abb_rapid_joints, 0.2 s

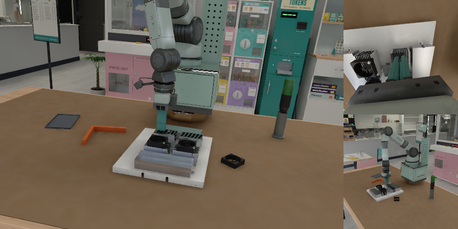R joints 19 46 22 130 -68 17 -31, 352 -35 78, -1 -1 -100, -100 -9 1, 6. Camera 1210 152 428, -93 -17 -33, -20 98 7
MoveAbsJ [19.4,46.2,21.6,129.9,-68.4,16.8,-31.5], vmax, fine, tool0;
g_MoveTo 6.0;

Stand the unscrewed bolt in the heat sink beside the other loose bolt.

MoveAbsJ [18.5,46.6,20.5,129.8,-69.4,16.0,-30.4], vmax, fine, tool0;
g_MoveTo 0.1;
